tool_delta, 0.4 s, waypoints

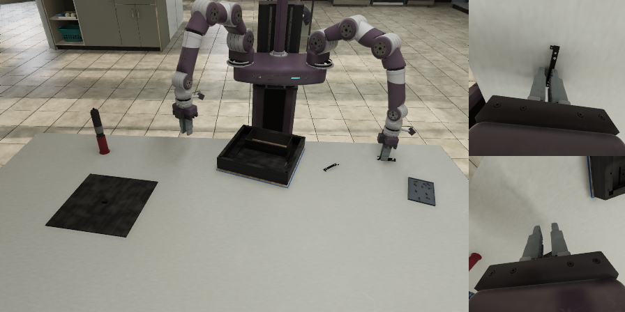R -200 721 1242, 0 100 0, 84 1 -55, 20. L 676 864 1256, 0 100 0, -15 0 -99, 12. Base. Camera 877, 0 56 83, 100 0 0

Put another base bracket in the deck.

R500500500500500500500 L500500498500500501497 B500500500
